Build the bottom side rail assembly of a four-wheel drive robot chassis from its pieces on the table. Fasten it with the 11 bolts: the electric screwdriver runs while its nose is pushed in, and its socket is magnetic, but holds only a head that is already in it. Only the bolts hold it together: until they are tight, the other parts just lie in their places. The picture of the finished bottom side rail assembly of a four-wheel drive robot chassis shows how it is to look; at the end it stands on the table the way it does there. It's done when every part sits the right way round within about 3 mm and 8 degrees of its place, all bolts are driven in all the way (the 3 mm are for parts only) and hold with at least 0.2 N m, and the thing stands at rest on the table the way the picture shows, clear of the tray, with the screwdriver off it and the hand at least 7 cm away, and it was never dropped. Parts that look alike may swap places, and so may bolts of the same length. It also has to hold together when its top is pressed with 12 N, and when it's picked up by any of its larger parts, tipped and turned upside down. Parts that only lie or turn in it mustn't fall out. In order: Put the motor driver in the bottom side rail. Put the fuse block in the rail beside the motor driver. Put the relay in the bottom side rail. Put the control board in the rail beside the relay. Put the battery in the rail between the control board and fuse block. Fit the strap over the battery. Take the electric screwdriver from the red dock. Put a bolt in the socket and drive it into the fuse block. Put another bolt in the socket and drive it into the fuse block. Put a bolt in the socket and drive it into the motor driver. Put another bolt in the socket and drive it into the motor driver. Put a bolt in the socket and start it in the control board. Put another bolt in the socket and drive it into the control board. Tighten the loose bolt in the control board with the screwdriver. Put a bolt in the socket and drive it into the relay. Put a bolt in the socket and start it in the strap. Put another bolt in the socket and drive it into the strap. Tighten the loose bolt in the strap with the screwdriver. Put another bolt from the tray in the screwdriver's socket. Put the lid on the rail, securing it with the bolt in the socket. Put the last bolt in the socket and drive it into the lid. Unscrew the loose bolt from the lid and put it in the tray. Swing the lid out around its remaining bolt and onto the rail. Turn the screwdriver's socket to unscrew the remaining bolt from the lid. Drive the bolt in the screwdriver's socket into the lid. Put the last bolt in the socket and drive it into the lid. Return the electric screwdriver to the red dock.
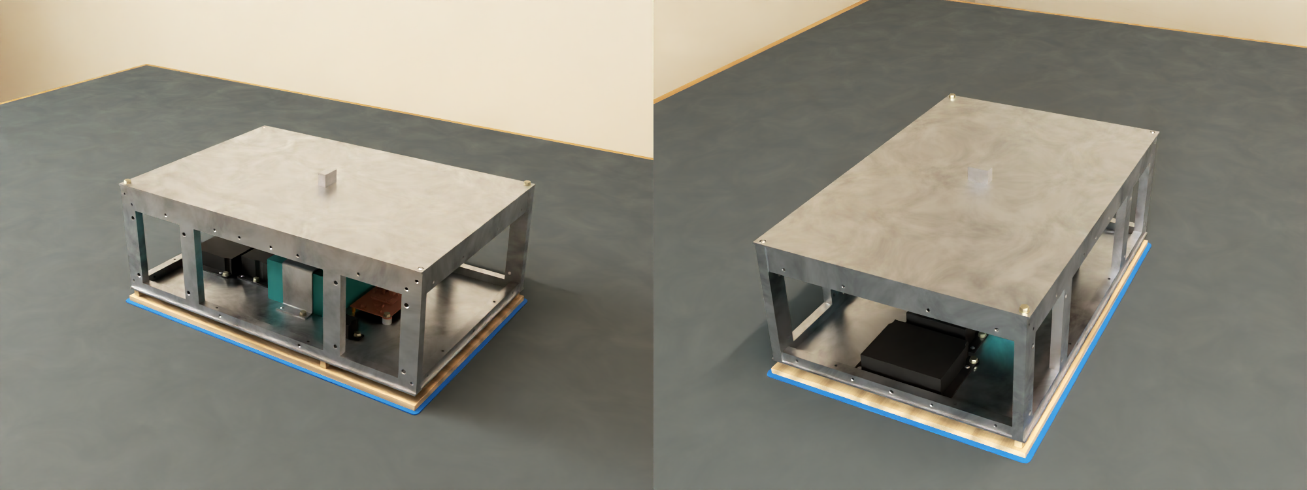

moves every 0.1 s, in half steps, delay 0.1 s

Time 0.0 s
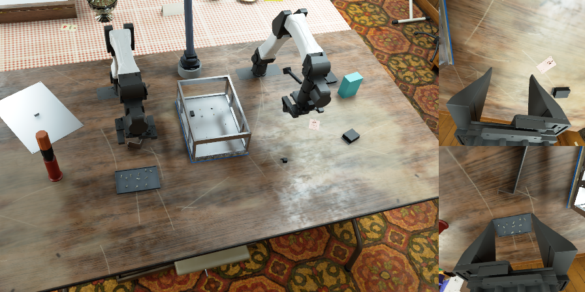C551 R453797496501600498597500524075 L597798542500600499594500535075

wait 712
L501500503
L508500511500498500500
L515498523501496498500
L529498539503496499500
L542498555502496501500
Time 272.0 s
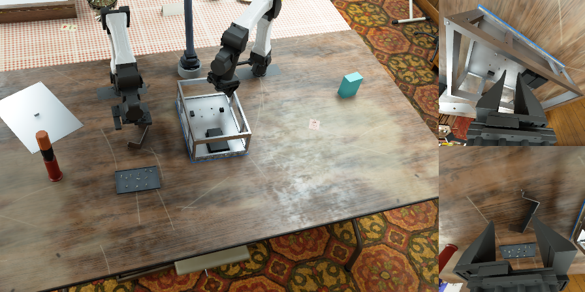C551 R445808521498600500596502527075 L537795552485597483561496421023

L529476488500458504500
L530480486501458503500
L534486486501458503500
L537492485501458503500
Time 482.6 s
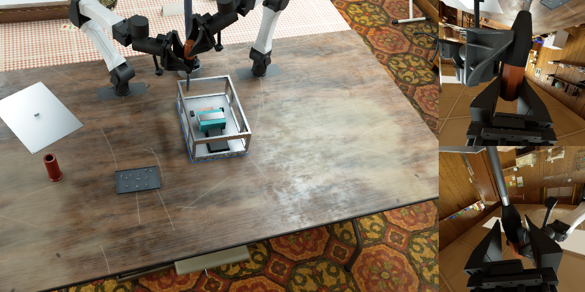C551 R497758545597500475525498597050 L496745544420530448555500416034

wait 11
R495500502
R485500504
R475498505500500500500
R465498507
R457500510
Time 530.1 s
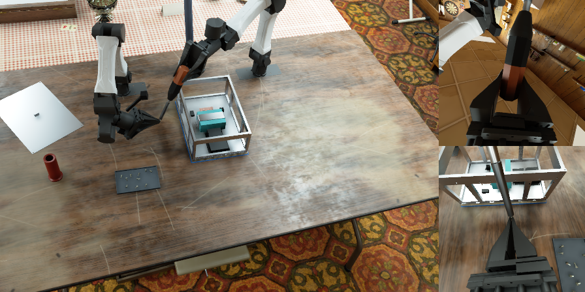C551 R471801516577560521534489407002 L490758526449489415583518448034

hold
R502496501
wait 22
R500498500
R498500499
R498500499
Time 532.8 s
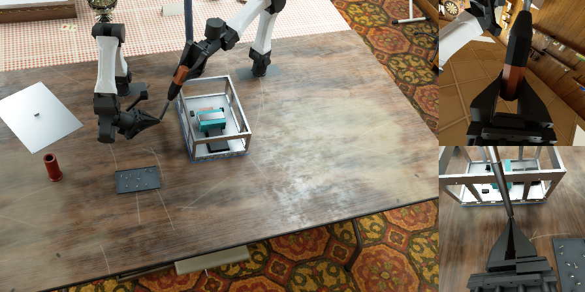C551 R471801516577560521534489407002 L490758526449489415583518448034

R498496499
hold
R500494500
hold
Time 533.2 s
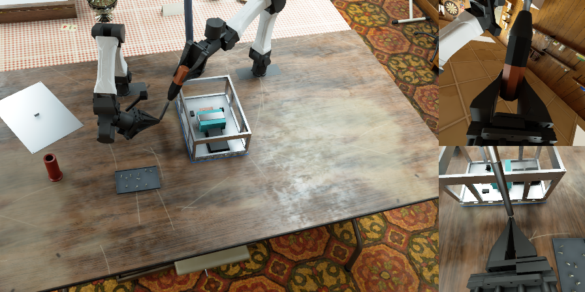C551 R471801516577560521535489407002 L490758526449489415583518448034

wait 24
R502494501 L499458502
R502492501502500496500 L499462502489500512500
R502490501503502495500 L499470502492500512500
R505482503506502492500 L496484503495502506500
R512472504509504487500 L496498503499502502500
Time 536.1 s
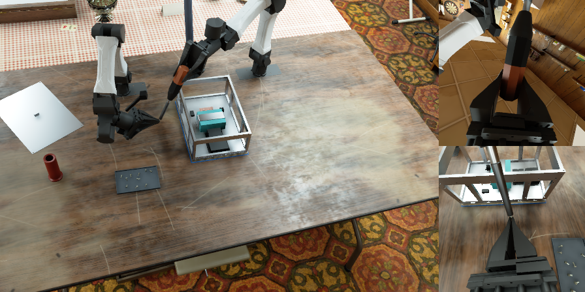C551 R471801515577560521535489407002 L490758526449489415583518448034

R515462505511506483500 L496512504503504499500
R517452506513508478500 L495524506508504497500
R519444507515508474500 L488524510510508498500
R523438507517510471500 L485522512509510500500
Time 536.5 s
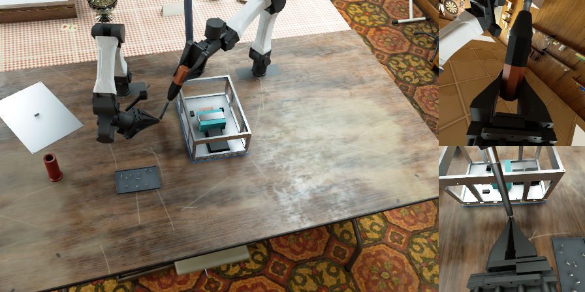C551 R471800516577560522534490407002 L490758526449489415583519448034

R523440507 L482518513508512502500
R520448505513508475500 L482510513507512504500
R513466505508504484500 L487494509501508507500
R510482503505502491508 L494478504495504509500
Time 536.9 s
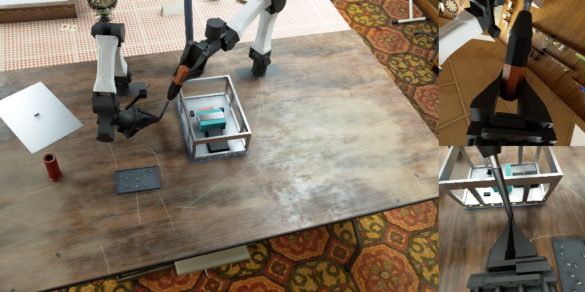C551 R471799516579558522533490406002 L490758526449488415583519448034

R504494502502500496500 L500468500493502510500
R497504501500500500500 L503460499490500511500
R496510498498500504500 L500456500487500512500
R498512499 L500452500487500513500
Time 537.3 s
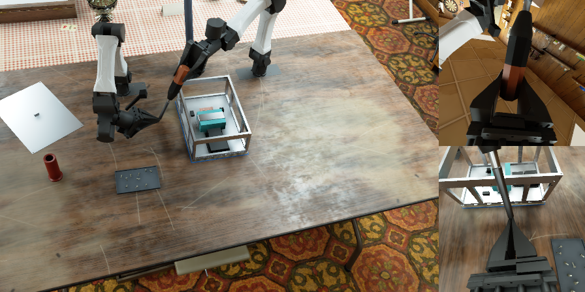C551 R471799516578559521534489407002 L490758526449488415583519448034

hold
L501448503
hold
hold
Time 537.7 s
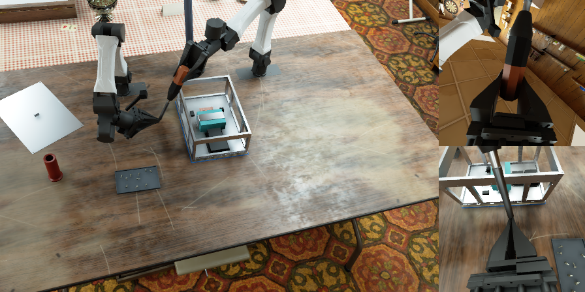C551 R471800516578559521534489407002 L490758526449489415583519448034

hold
hold
R498506499500498504500
hold
R496506498
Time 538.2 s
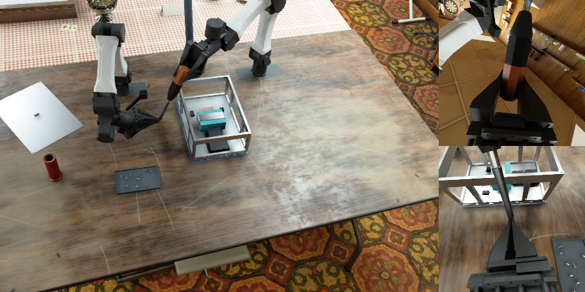C551 R471800516578559521534489407002 L490758526449489415583519448034

hold
hold
hold
hold
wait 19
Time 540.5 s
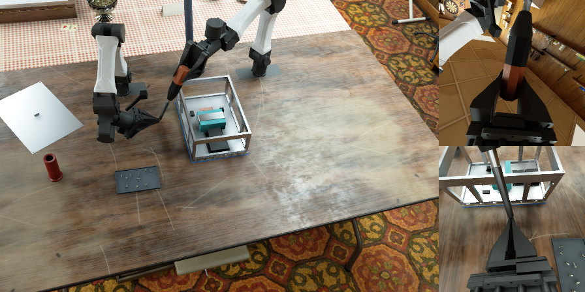C551 R471800516577560522534489407002 L490758526449489415583519448034

hold
hold
hold
hold
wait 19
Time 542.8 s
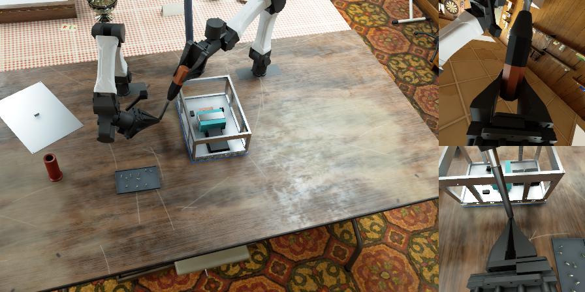C551 R471800516577560522534489407002 L490758526449489415583518448034

hold
hold
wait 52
R498504499497500501515
R499504502498500499509
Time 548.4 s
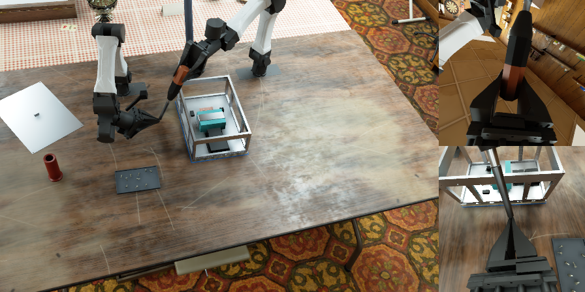C551 R471800516577560522534489407002 L490758526449489415583518448034

R501502503
R501500503501500498500
R498498499 L504446502
R495498497 L507442499487500513500
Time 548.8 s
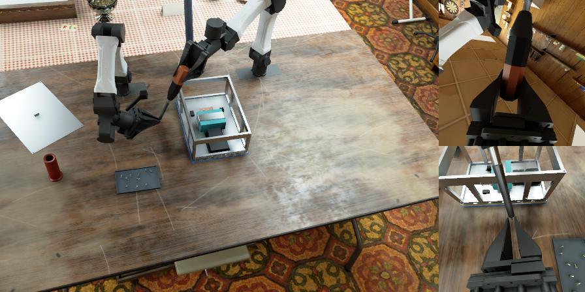C551 R471801516578559522534489407011 L490758526449489415583518448034

R489500495497498501500 L515436496486498511500
R483502489495494502500 L526426488487494504500
R479508480490490506500 L537416480489490499500
R479514471486484511500 L545410478493486496500
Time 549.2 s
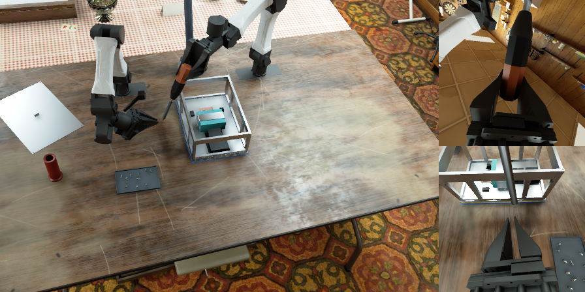C551 R469801515577560522536488407011 L492755525450490414584516449034

R480520465484478514500 L548412475498484495500
R480522463480474517500 L547424472504484493500
R483524462479472519500 L546440472508486493500
R483526462478472518500 L544462471510490494500
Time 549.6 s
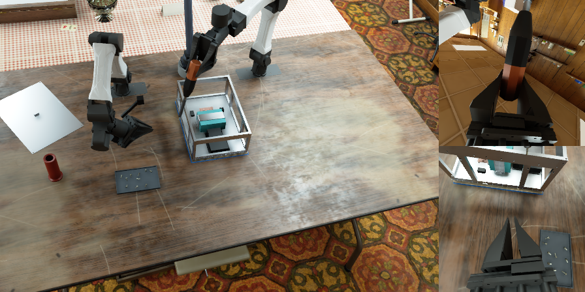C551 R465804507567570524550481416011 L502746520458503409591508459034

R484528461479470519500 L539486472508496493500
R480528461479470519500 L532510476506504492500
R478528460479470519503 L526530480504508493500
R477526457479470519500 L518546487498508495500
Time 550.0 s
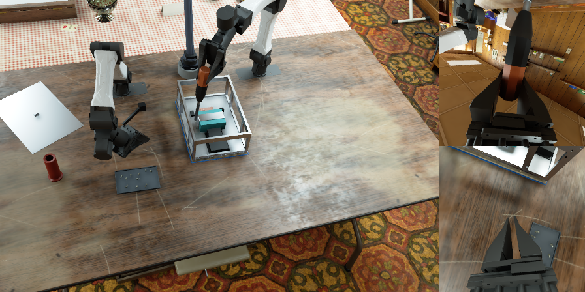C551 R462809500553581524567478430011 L510751517461520410592504461034

R476524454478470520497 L512554490496508496500
R475524452478470520500 L507548495494506499500
R472524450481470520497 L503532495492504503500
R469524446481470520500 L503514490
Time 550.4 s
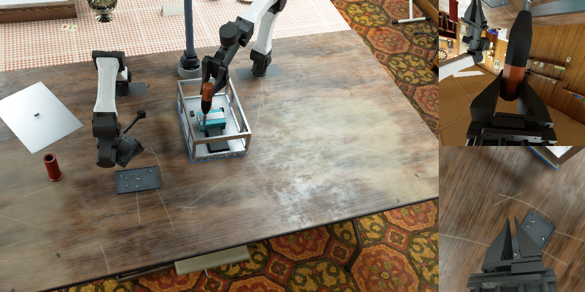C551 R457814491536591521582479447006 L514768517459529414590500457034

R464524446480470521503 L502498487487502507500
R462522447480470521500 L499482488
R460522446482470522500 L496472489
R458520445484470523500
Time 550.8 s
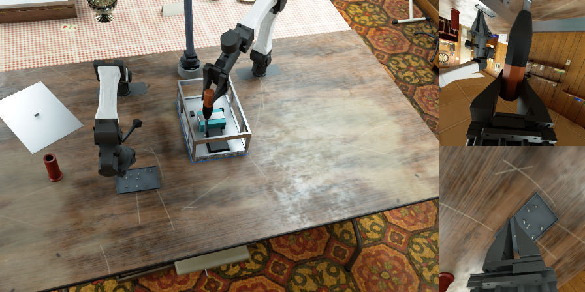C551 R451818481520597514593486466009 L515774517458531415590500456034

R460516446484470523500 L495464488
R465514453485474521500
R473512464489478517500
R482510473494484513500
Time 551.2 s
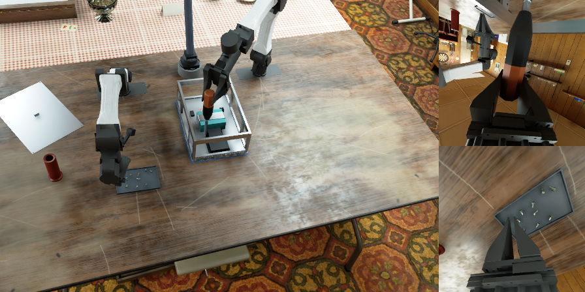C551 R445820472505600507598496482009 L516775517458531415590500456034

R491506482495490509500
hold
R499502497499498502500
R498502499
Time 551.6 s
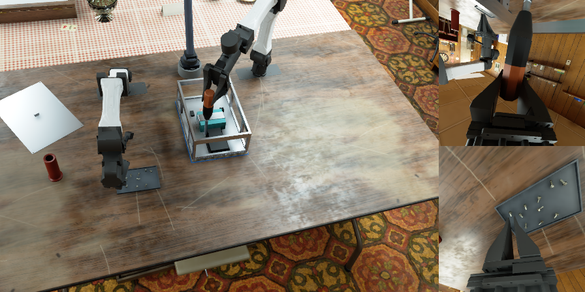C551 R443822469498600504599502489009 L516775517458531415590500456034

hold
hold
hold
hold
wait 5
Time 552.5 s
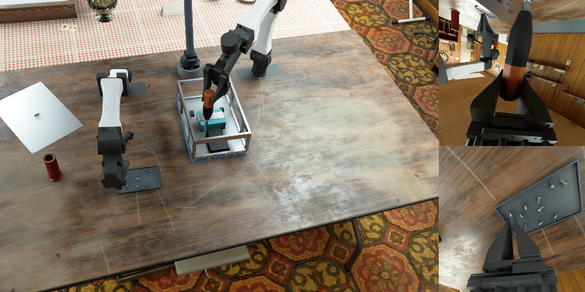C551 R443822469498600504599502490009 L516775517458531415590500456034

hold
hold
hold
hold
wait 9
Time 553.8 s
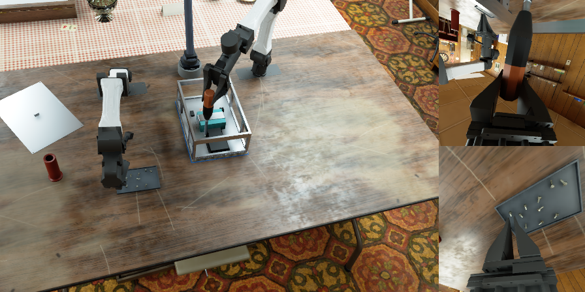C551 R443822469498600504599502490009 L516775517458531415590500456034

hold
hold
hold
hold
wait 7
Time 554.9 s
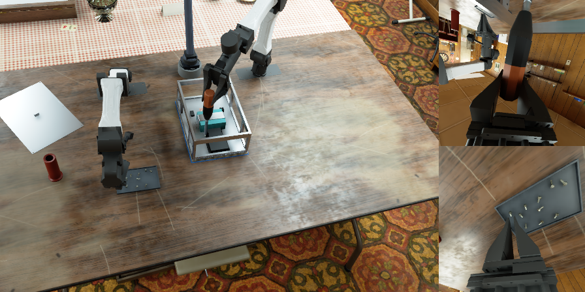C551 R443822469498600504599502490009 L516775517458531415590500456034

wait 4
R498502499
R496508498499500502500 L493462487
R496514498498500504500 L495464488
R496516498 L496466489
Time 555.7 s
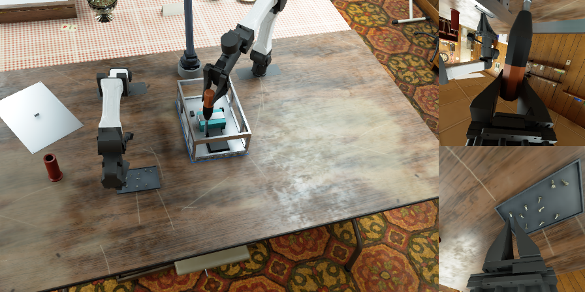C551 R442823469497600504599503490009 L516775517458530414590500456034

R496514498 L496466489
R500508500 L498464490
L500462491
L501462489
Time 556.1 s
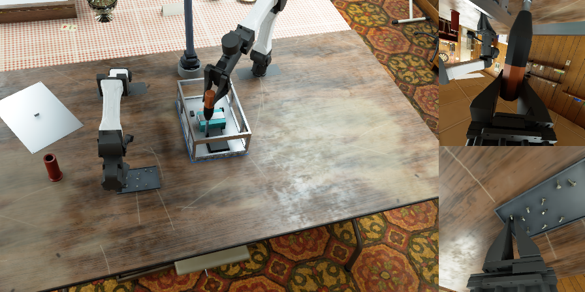C551 R442825469497600504599504490009 L517776518458531415590500456034

L501462489
hold
L495464488
L495466488
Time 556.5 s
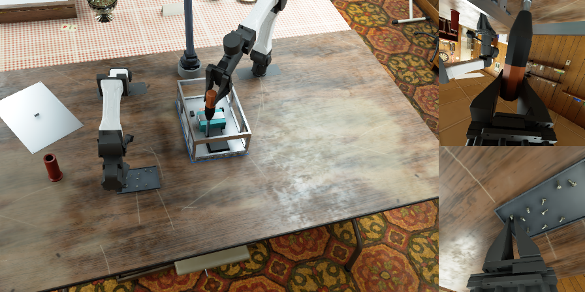C551 R442825469497600504599504490009 L517776518458530415590501456034

L495468488
L495470488
L495470488
L495470488
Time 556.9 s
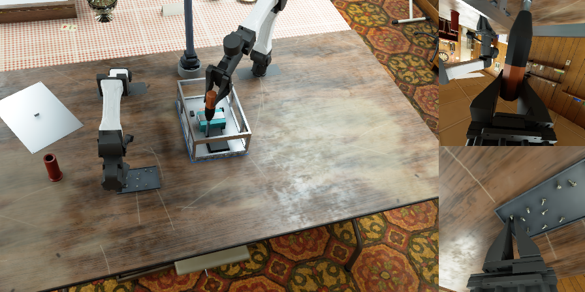C551 R442825469497600504599504490009 L518777518458530414590501456034

L495470488
L494468490
hold
hold
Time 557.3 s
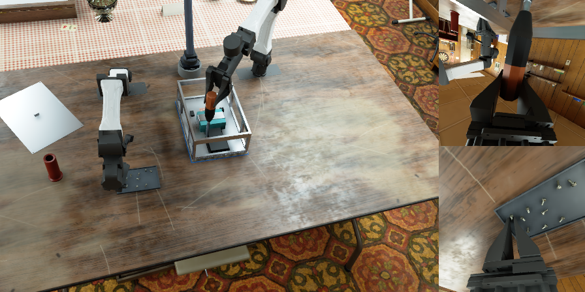C551 R442825469497600504599504490009 L518778518458530414590501456034

hold
hold
L495464488
hold
hold
hold
hold
hold
hold
hold
hold
hold
hold
hold
hold
hold
hold
hold
hold
hold
hold
hold
hold
hold
L493464487
L491462487
L493464487
L495466488
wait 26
R498498499498500499497 L495466488486500506500
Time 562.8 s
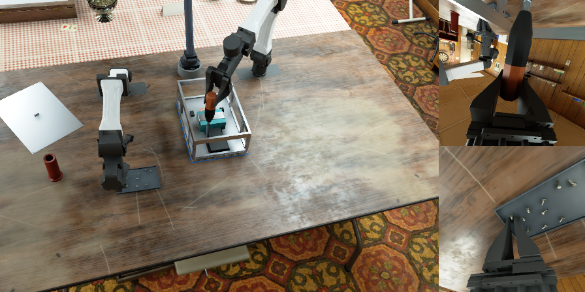C551 R442825469497600504599504490009 L518778518458530414590501456034

L493472492487500504500
R500500500500500500497 L495484497492500503500
L500506504502500496500
L507532517513502491500
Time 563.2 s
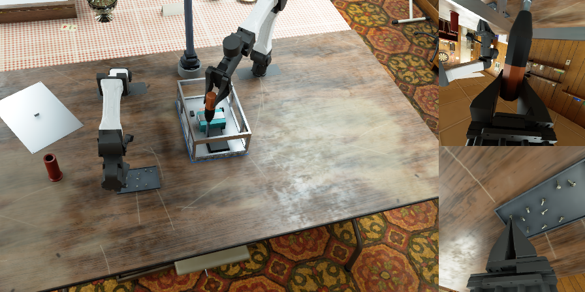C551 R442825469497600503599504490001 L517778518458530414590500456034

R501500498500500500508 L515564532525502486500
L520590544534500481500
L528602547540500478500
L530604551543500477500
